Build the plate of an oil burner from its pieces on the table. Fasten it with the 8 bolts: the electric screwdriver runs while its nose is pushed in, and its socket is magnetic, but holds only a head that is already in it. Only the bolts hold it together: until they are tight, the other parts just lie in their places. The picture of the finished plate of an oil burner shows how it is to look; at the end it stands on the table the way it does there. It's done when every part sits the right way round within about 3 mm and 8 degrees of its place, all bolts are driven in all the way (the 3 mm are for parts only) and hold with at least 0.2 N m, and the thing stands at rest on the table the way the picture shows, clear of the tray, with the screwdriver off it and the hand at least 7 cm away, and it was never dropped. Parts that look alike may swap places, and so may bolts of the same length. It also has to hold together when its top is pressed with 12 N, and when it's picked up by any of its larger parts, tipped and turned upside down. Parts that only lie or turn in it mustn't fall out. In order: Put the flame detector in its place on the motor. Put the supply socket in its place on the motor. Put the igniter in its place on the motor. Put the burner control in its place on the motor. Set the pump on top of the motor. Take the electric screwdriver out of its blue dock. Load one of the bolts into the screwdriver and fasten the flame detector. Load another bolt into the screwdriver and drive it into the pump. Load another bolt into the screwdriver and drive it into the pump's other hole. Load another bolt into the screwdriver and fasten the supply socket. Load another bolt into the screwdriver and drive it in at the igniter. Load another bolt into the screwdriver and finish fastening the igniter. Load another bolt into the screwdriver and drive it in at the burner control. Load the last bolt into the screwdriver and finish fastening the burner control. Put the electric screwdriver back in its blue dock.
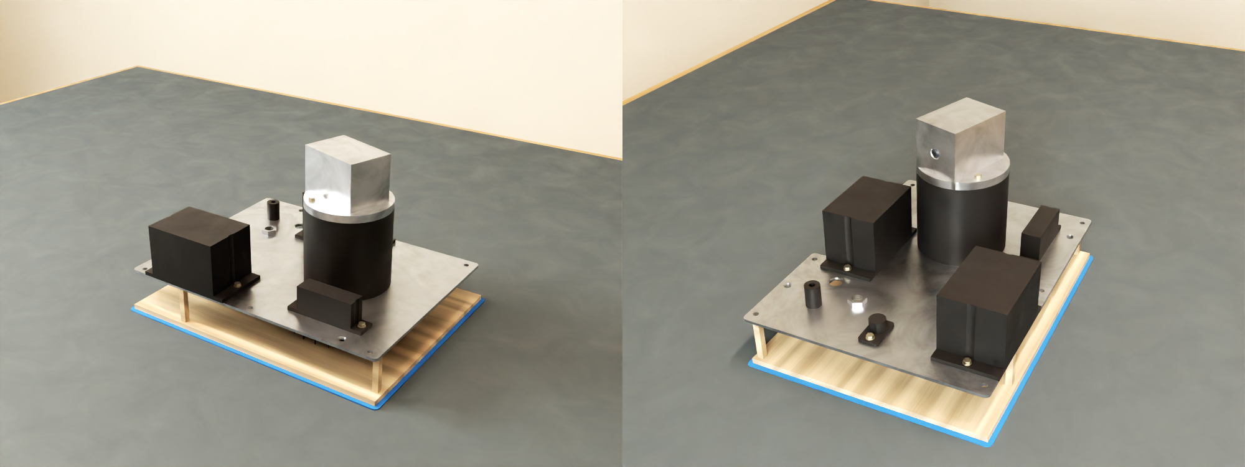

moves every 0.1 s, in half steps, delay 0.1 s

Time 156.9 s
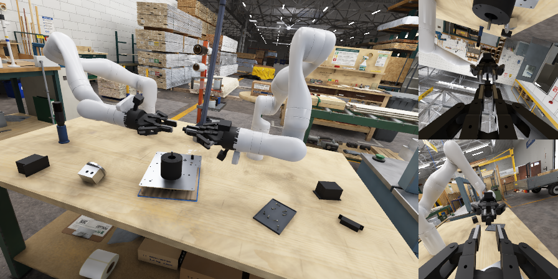C523 R473562415596500471472526408028e349514480 L490563411404501527474526407012e574489417

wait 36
R501500498
R505500497
R511500496
R521500494
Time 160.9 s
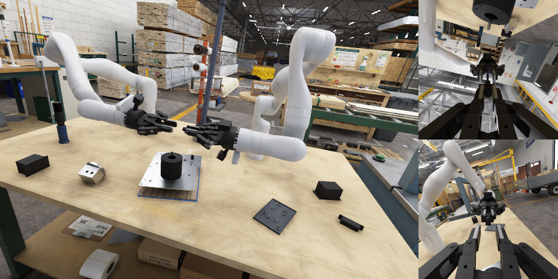C523 R474562415596501471472526408028e349515479 L490563411404501527474526407012e574489417

R530500488
R534500489
R529500490
R521500494
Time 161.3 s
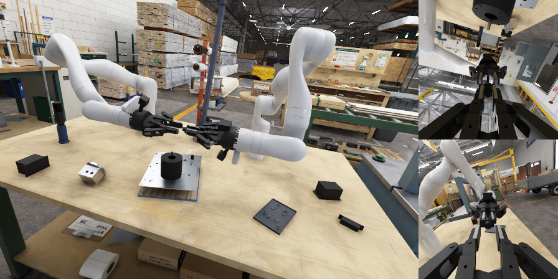C523 R480562413596501471472526408028e353516475 L490563411404501527474526407012e574489417

R511500496
R506500499
R503500500
hold
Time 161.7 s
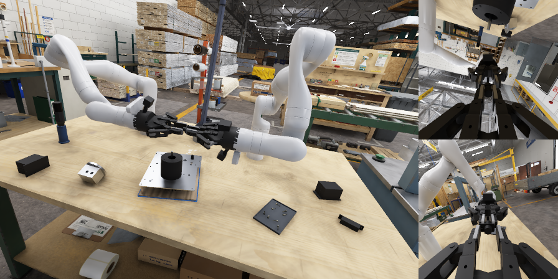C523 R482562412596501471472526408028e354517474 L490563411404501527474526407012e574489417

R500500500500500500472
hold
hold
hold
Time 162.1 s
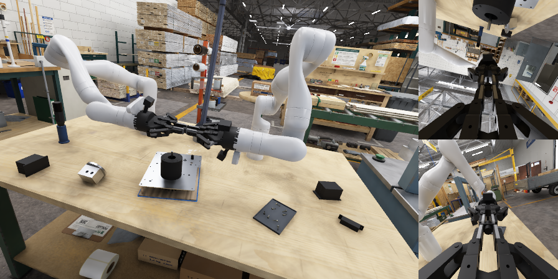C523 R482562412596501471472526408013e354517474 L490563411404501527474526407012e574489417

hold
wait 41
L500500500500500500514
L500500500500500500510
hold
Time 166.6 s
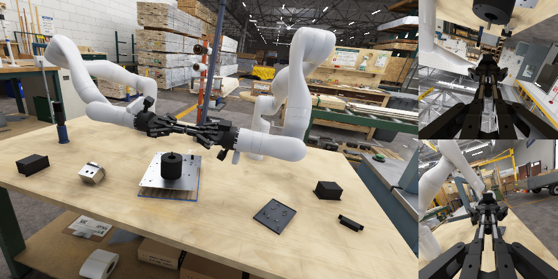C523 R482562412596501471472526408013e354517474 L490563411404501527474526407012e574489417

hold
hold
R499502502500500503500 L510500498
R498504506499500507500 L522500495
